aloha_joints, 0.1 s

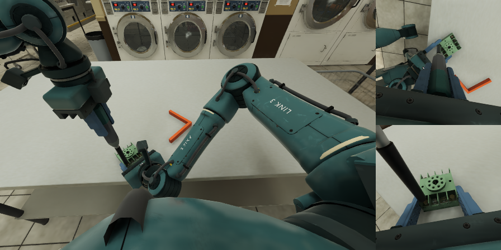R joints 87 6 -126 119 2 -77 -63, 407 79 20, 77 44 -46, 50 -87 1, 65. L joints 107 34 -88 110 -72 95 148, 390 94 209, -1 -2 -100, 95 -32 0, 28. Torso joints 285. Base. Head -17 46. Camera 106 -24 454, 66 -21 -72, -30 -95 0
[1.873, 0.590, -1.539, 1.912, -1.250, 1.654, 2.584, 0.26, 1.518, 0.100, -2.204, 2.071, 0.033, -1.345, -1.105, 0.59, 0.285, 0.000, 0.000, 0.000, -0.305, 0.801]

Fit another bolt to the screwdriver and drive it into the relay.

[1.874, 0.589, -1.538, 1.911, -1.249, 1.656, 2.584, 0.00, 1.519, 0.104, -2.204, 2.073, 0.041, -1.336, -1.105, 0.50, 0.285, 0.000, 0.000, 0.000, -0.305, 0.801]
